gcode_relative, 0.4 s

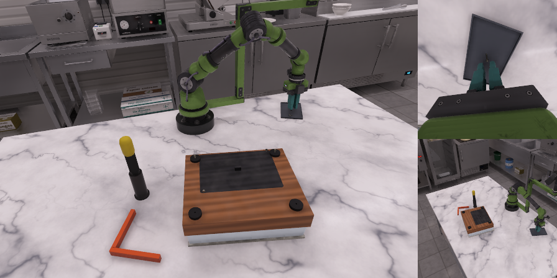R 32 456 33, 3 0 -100, -2 100 0, 13. Camera 941 -127 592, -80 16 -58, 23 97 -5

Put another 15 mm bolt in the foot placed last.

G91 G1 X-0.1 Y0.3 Z-4.0 A-0.2 B0.4 C0.1 S13.2
